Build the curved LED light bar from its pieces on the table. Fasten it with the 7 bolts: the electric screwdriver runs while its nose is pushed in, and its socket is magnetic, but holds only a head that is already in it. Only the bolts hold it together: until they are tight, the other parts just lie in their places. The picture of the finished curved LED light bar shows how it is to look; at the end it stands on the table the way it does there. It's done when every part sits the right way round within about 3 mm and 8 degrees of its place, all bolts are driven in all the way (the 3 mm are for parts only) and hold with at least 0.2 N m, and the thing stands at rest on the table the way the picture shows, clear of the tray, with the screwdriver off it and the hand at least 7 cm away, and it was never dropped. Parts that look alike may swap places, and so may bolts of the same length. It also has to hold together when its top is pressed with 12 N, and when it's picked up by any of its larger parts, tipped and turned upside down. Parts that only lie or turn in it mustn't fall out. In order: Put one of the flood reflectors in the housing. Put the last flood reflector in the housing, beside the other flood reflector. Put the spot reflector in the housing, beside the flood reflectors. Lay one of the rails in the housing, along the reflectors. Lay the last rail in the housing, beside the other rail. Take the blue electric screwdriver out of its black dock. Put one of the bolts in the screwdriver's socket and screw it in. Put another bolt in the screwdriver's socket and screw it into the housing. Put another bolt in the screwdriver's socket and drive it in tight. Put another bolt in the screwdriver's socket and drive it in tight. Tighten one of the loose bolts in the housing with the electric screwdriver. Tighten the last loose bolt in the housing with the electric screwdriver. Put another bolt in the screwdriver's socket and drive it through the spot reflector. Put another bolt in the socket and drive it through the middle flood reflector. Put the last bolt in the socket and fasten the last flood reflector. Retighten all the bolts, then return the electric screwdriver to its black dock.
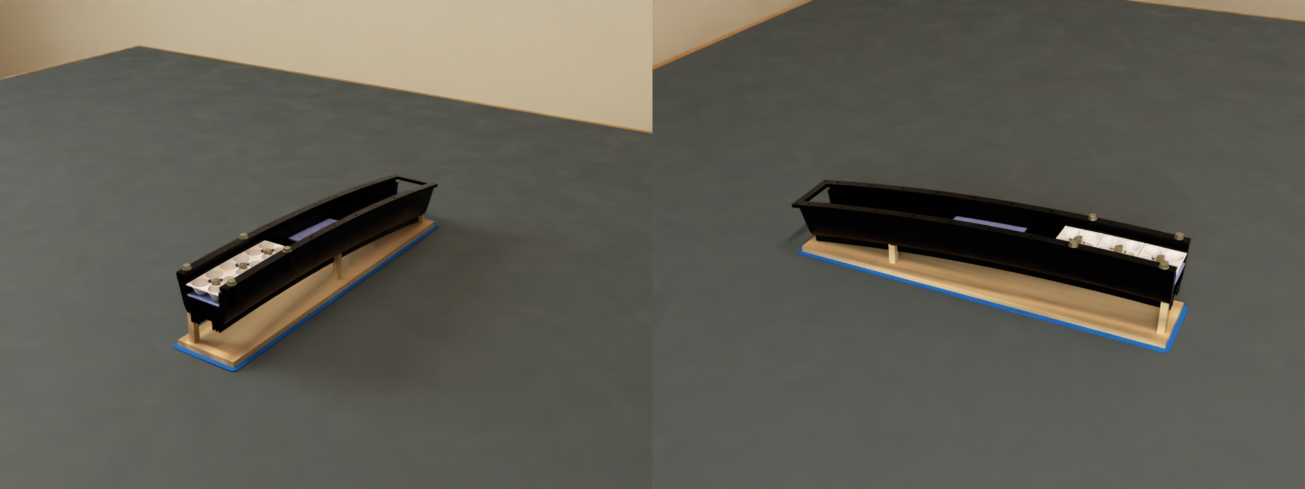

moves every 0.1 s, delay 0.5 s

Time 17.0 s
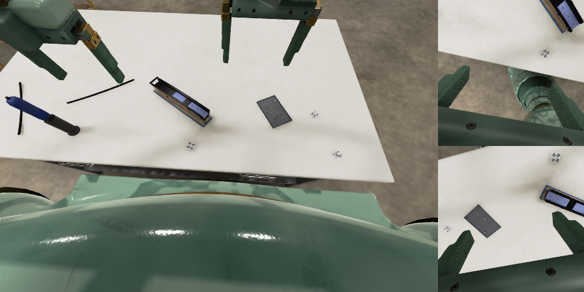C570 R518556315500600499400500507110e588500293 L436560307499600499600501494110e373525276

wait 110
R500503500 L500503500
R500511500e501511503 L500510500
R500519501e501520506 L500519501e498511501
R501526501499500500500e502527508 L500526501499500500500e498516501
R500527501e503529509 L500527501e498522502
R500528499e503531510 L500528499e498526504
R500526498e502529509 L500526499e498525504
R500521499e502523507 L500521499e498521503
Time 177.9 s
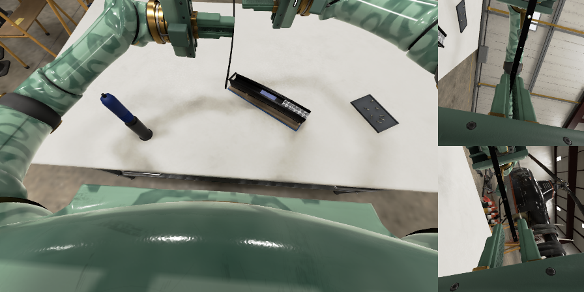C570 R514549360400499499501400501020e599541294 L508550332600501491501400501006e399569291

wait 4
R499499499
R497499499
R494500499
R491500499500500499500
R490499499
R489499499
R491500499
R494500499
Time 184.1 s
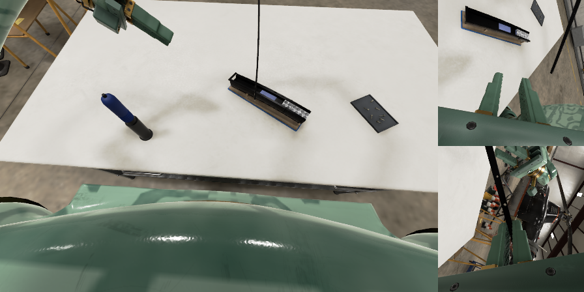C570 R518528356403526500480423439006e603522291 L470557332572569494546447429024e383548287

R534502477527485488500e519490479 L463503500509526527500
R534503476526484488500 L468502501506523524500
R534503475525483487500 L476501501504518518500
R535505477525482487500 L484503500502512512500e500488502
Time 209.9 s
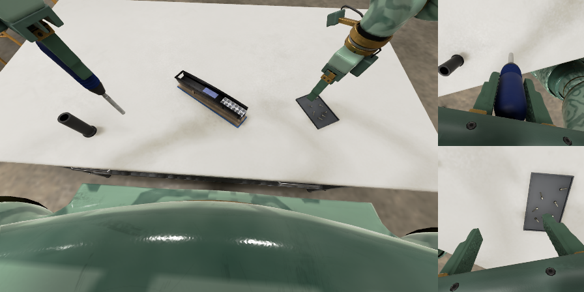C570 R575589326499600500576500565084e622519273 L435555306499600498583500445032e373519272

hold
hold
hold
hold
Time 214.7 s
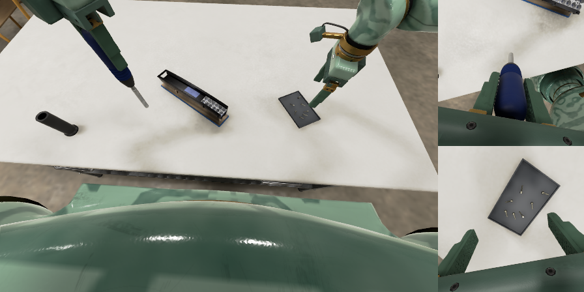C570 R576598331499600499512501599097e619522277 L458555314498600498583500445032e391513291

R499498500 L550496517502500499500e549499515
L549498516
L546499518
L541500515
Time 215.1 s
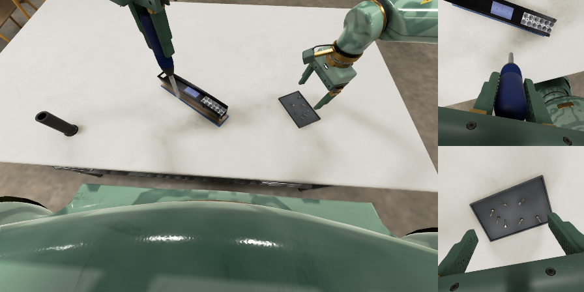C570 R576604334499600499462500593097e617524279 L480554322498600497583500445032e411509302

L531501510
R500499499500500500503 L521502506
L511502504
R500500499500500500496 L504500501
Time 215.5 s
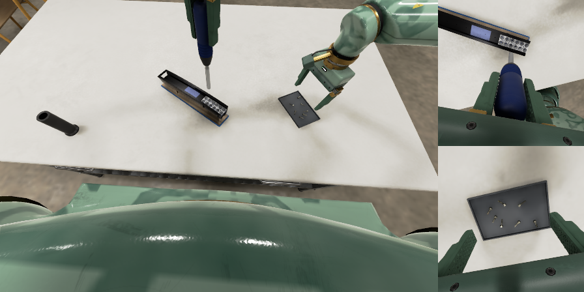C570 R576604334499600499460500592102e617524279 L498554329498600498583500445032e432510308

hold
hold
hold
hold
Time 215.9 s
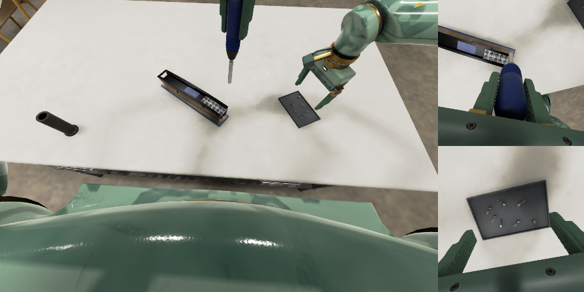C570 R576604335499600499460500592105e617524280 L510555333499600499583500445032e443511309

hold
hold
hold
hold
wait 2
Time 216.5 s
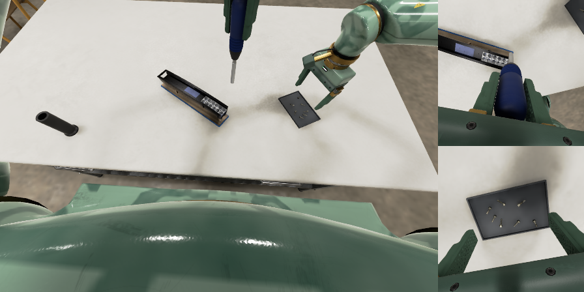C570 R576604334499600499460500592100e617524279 L511555333499600499583500445032e443511309

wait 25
R500500499500502500500
R502503497500507500500
R506507494500514500460
R511511489500523500460
R515514486500530500460
R517518484501533500460
R515518486501531500460
R511515489500524500487
R506510493500515500500e503503497
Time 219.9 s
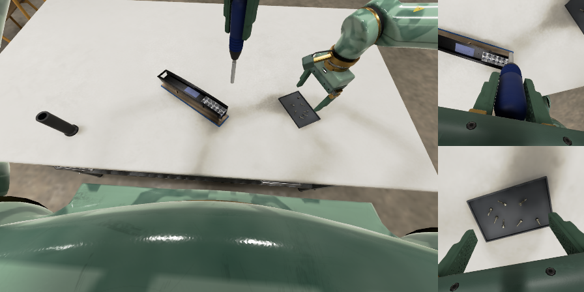C570 R578607333499600499474500597073e619526277 L511555333499600499583500445032e443511309

R502505497
R500501499
R500499500500500500500
R500499499
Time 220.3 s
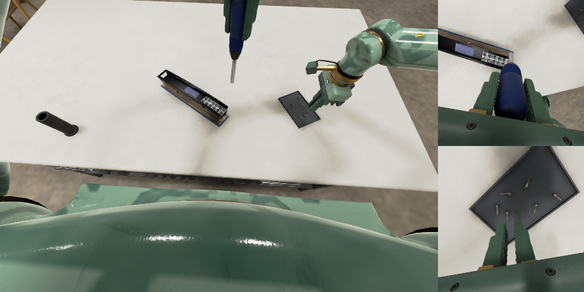C570 R584614327499600500519500598006e624531272 L511555333499600499583500445032e443511309

hold
L500499500
hold
hold
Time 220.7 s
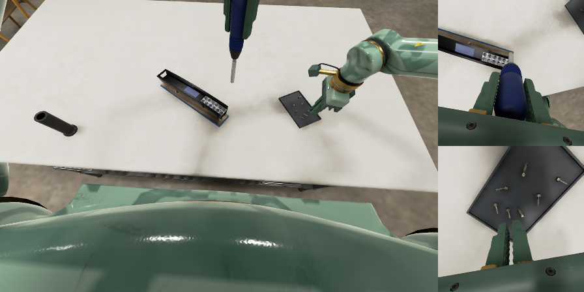C570 R586615326499600500528500596007e624530271 L511554333499600499583500445032e443510308

hold
hold
hold
hold
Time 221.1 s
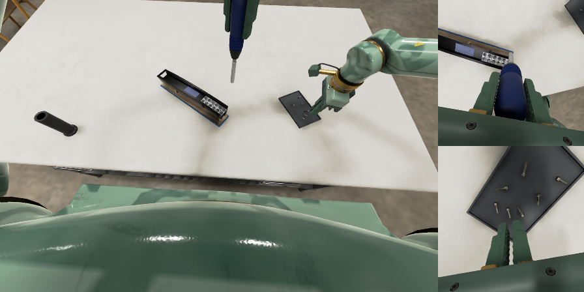C570 R586615326499600500528500596007e624530272 L511554333499600499583500445032e443510308

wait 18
R499500499
R498501500
R498504500500501500500
R498507500500502500500
R498509499500502500503
R498510499500502500500
R499509500
R499507500
R499504500
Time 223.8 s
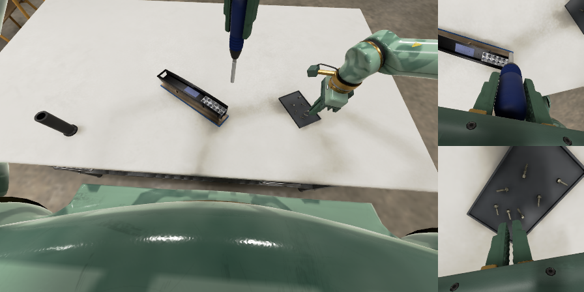C570 R585617326499600500529500596007e624531272 L511554333499600499583500445032e443510308

R499502499
hold
R500502499
hold
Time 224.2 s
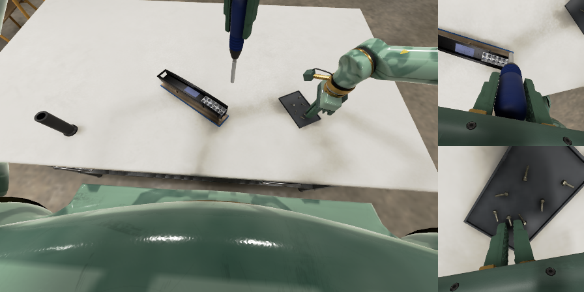C570 R585621326499600500531501595009e623533274 L511554333499600499583500445032e443510308

R500502499499500500503
R500502499499500500497
hold
hold
